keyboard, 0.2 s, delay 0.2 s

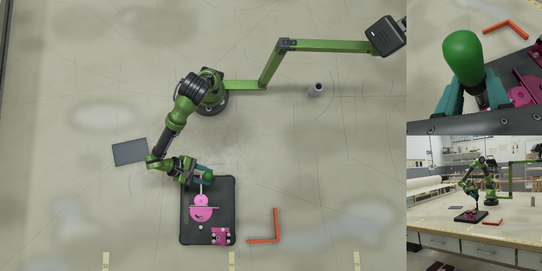R 21 1202 67, 81 55 -21, -25 1 -97, 36. Camera 1364, 1 98 18, 100 -1 0

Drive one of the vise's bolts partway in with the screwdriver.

> x16
